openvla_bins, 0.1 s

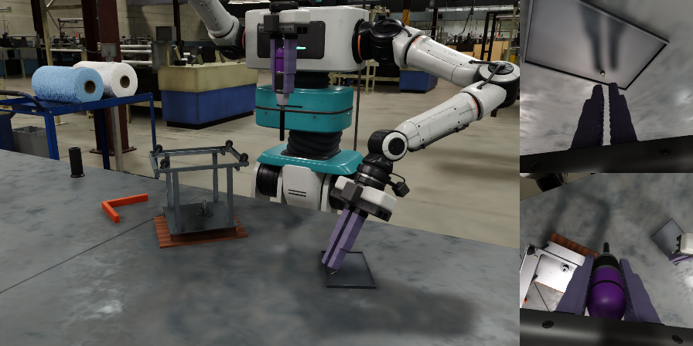R 53 -198 1021, 0 96 29, 57 24 -78, 32. L 145 177 888, -43 90 0, 52 25 -82, 8. Base. Camera 459, 0 -96 -29

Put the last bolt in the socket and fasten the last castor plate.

128 128 128 128 128 128 45 128 130 128 128 130 129 18 128 128 128
